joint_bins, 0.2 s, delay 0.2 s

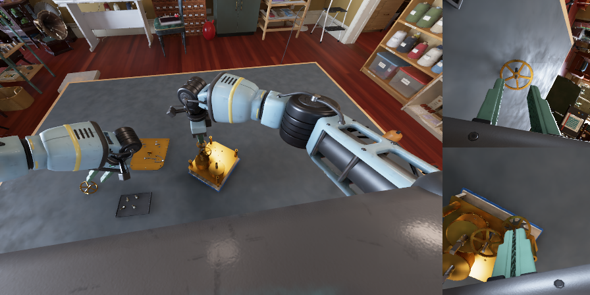R joints 97 2 -88 58 -101 86 -34, 554 9 98, -5 0 -100, 100 1 -5, 2. L joints 102 34 -119 82 -111 104 -106, 464 398 59, -23 75 -62, -21 58 79, 31. Torso joints 449. Camera 160 -11 592, 57 -9 -82, -15 -99 0

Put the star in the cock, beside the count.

127 132 128 137 127 128 133 0 128 128 128 128 128 128 128 72 128
